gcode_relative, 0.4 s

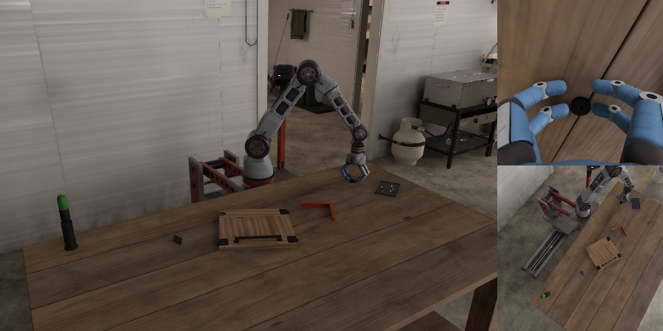R 620 379 2, 2 -3 -100, 91 42 0, 31, tips 18 -24 130, 18 23 129, -18 24 130, -18 -24 130. Base. Camera 2023 -1037 881, -80 46 -38, 50 87 0

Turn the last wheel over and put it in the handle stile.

G91 G1 X-0.2 Y0.3 Z-0.2 A0.3 B0.3 C0.0 S41.9
M100 (thumb) 0.0 -1.1 -0.3
M100 (index) 0.0 1.6 0.6
M100 (middle) 0.0 1.5 0.3
M100 (ring) 0.0 -1.2 0.6
